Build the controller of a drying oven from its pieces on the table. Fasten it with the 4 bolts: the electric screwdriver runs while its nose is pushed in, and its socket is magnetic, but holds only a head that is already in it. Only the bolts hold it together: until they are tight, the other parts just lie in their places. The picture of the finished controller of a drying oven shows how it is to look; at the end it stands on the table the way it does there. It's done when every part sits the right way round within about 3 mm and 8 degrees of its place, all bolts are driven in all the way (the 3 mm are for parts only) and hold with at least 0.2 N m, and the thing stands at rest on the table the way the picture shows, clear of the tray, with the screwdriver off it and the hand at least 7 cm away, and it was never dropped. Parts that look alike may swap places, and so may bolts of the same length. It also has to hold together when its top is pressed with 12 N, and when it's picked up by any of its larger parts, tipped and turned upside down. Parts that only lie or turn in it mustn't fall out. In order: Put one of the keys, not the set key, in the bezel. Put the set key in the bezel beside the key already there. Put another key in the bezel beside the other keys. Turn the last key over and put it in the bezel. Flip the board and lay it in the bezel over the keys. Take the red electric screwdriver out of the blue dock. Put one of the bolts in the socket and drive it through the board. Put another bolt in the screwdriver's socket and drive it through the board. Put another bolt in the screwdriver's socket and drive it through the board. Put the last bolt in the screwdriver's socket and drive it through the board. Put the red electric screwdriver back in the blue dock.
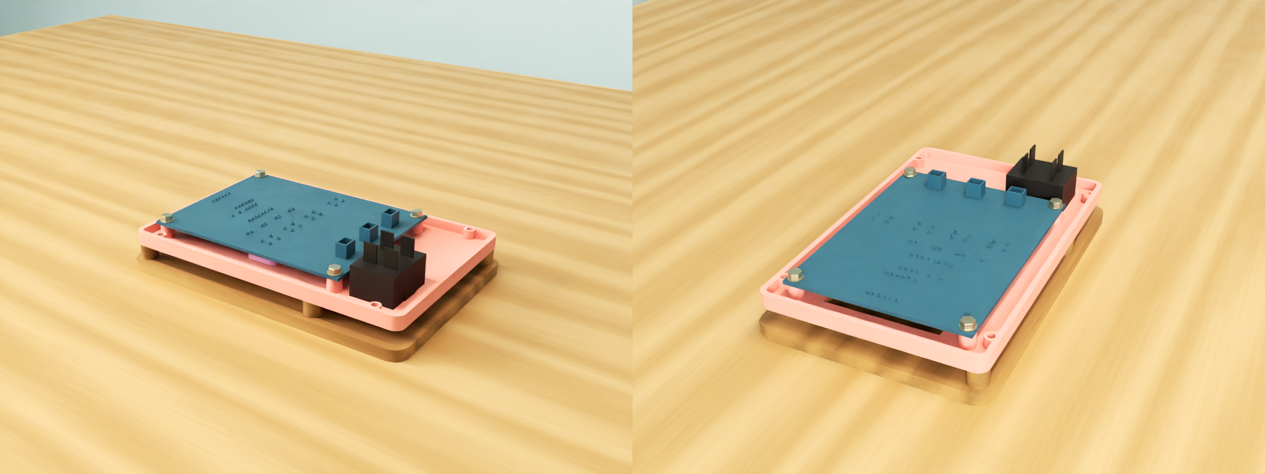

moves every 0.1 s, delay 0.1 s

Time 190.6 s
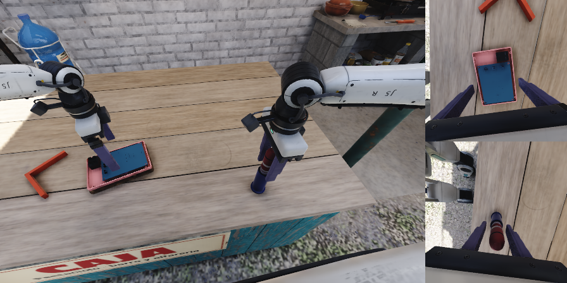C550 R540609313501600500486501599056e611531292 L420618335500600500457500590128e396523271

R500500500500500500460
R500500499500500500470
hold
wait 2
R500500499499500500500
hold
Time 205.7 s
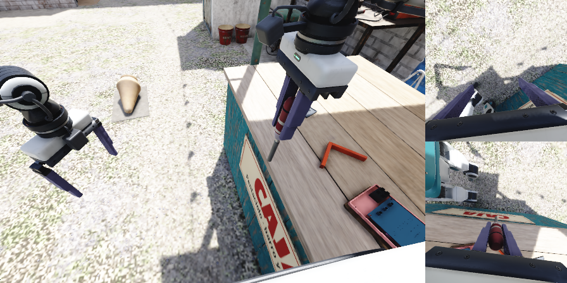C550 R540570313501600500486501599030e610516288 L420609312500600500532500595128e382517252

B561500499
B565500500
B567500500
B568500500
B568500500
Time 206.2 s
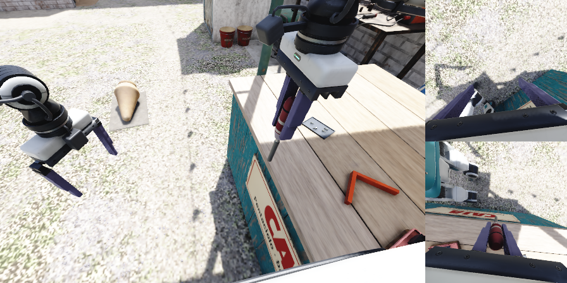C550 R540570313501600499486501599030e611516286 L420609312500600499532500595128e382517250

B567500500
B565500499
B561500499
B556500500
B549500500
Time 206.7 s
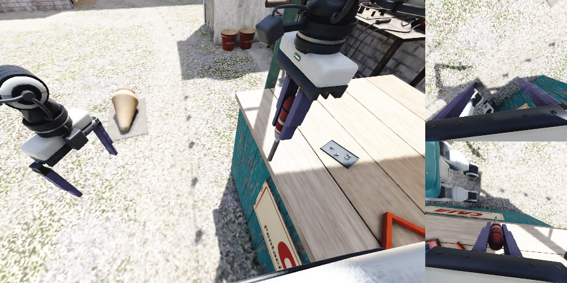C550 R540570313501600499486501599030e610516287 L420609312500600499532501595128e382517251

B542500500
B535500500
B527500500
B518500500
B508500500
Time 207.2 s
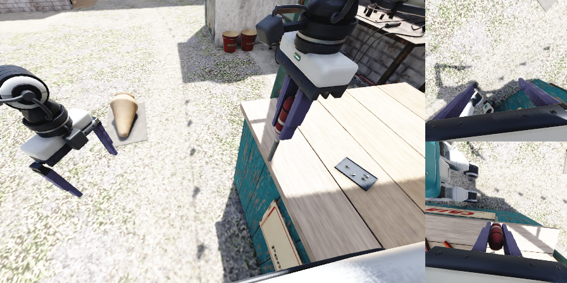C550 R540570313501600499486501599030e610516289 L420610312500600499532501595128e382516253

R501498498 L501499499 B501500498
R503499498501501500500 L503499501501501500500 B499500493
R506499498500502500500 L506500504 B500500486
R509500498500503500500 L509501507500502500500 B501500479
R510499497500503500500 L510500509500503500500 B501500472
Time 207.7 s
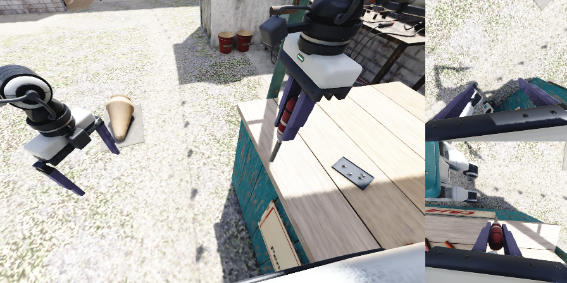C550 R542570313501600499488501599030e610516290 L422610313500600500533500594128e382517254

R511499496500503500500 L511499508500503501500 B500500466
R511499496500503500500 L510500507500503500500 B500500460
R510499496500503500500 L511500507500503500500 B500500455
R509499496 L510500508500503500500 B500500449
R508500496499502500500 L509500507 B500500444
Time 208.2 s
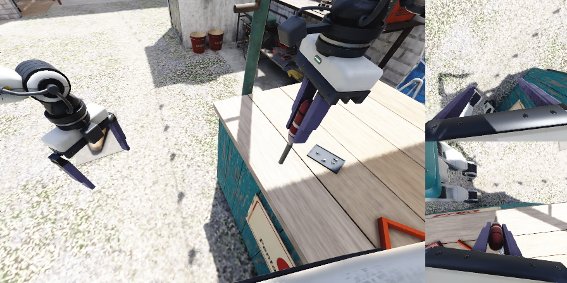C550 R547570310501600500493500600030e614517287 L428609318500600499539500592128e386517258

R509499496500503500500 L509500506501502500500 B500500439
R508499496500503500500 L509500506501502500500 B500500435
R507499496500502500500 L509500505500502500500 B500500431
R507500496500501500500 L508499504500502500500 B500500427
R507499497500502500500 L507499504500502500500e506497505 B500500424
